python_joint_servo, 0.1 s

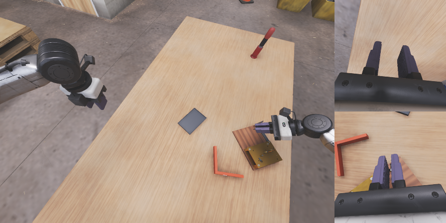R joints 35 77 -54 95 133 -58 92, 449 -404 145, 16 77 -62, 98 -19 2, 8. L joints 95 55 -85 118 97 -97 -124, 451 250 323, 0 1 -100, -12 -99 -1, 32. Torso joints 333. Base. Head 2 62. Camera 224 2 703, 47 2 -88, 3 -100 0
right.servo_j([0.604, 1.352, -0.940, 1.666, 2.318, -1.004, 1.602])
right.gripper.move(0.008)
left.servo_j([1.655, 0.963, -1.477, 2.059, 1.685, -1.694, -2.159])
left.gripper.move(0.032)
torso.move(0.333)
base.move(0.000, 0.000, 0.000)
head.move(0.035, 1.083)

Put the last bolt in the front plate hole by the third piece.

right.servo_j([0.666, 1.340, -0.956, 1.652, 2.172, -1.191, 1.564])
right.gripper.move(0.000)
base.move(0.000, 0.000, 0.001)
head.move(0.032, 1.082)
